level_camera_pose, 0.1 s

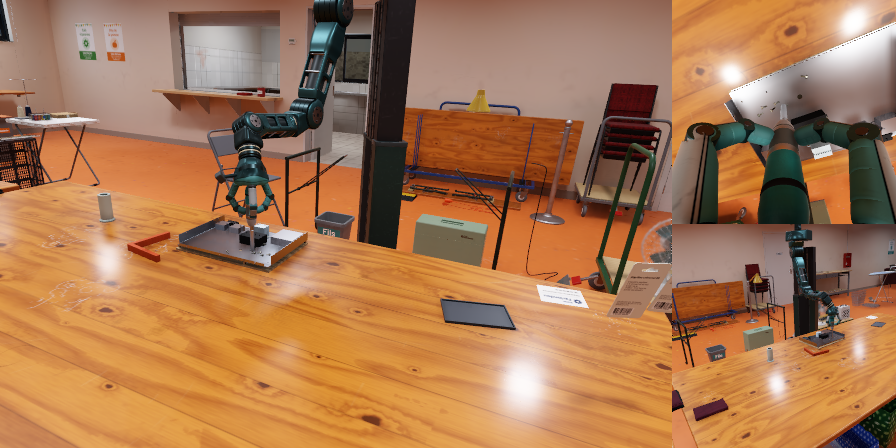R -213 374 1083, 1 100 -1, -26 1 96, 24, tips 0 -21 135, 18 10 134, -16 9 134. Base. Camera 494, 2 34 94, 100 -5 0
R447593521501600499474501596024t500500500i500500500m500500500 B500500500

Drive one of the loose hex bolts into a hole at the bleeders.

R445593521500600500464500593010t500512492i484484484m509497495
